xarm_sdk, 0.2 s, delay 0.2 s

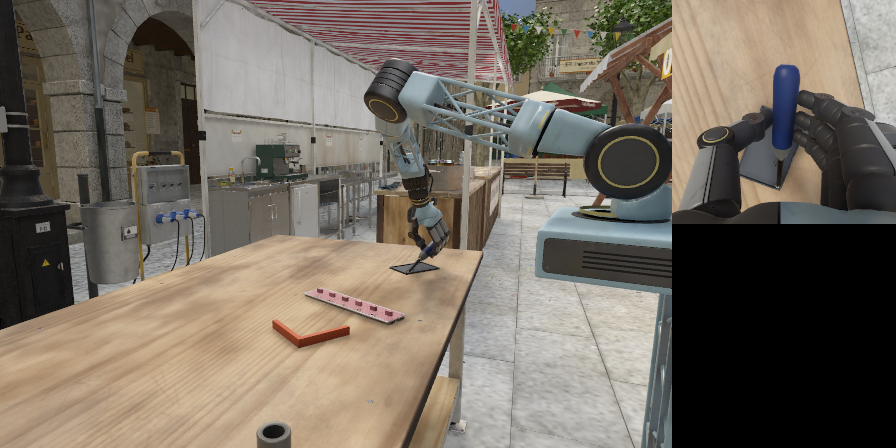R 611 -508 832, -7 -39 -92, -98 18 0, 25, tips 0 -25 175, 30 23 178, 0 23 177, -30 23 177. Base. Camera 82 1012 1177, 51 -84 -16, -86 -52 0
arm.set_servo_cartesian([610.6, -507.6, 832.1, -179.9, -23.1, -100.4])
arm.set_gripper_position(140)
arm.move_thumb(0.0, -25.3, 175.4)
arm.move_index(30.3, 23.4, 178.2)
arm.move_middle(0.0, 23.1, 177.5)
arm.move_ring(-30.3, 22.6, 177.3)
base.move(0.0, 0.0, 0.0)

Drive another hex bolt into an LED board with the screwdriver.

arm.set_servo_cartesian([612.0, -508.5, 834.0, -180.1, -22.9, -100.0])
arm.set_gripper_position(57)
arm.move_thumb(0.0, -1.2, 166.1)
arm.move_index(30.3, 10.0, 173.9)
arm.move_middle(0.0, 9.3, 172.5)
arm.move_ring(-30.3, 9.6, 172.5)
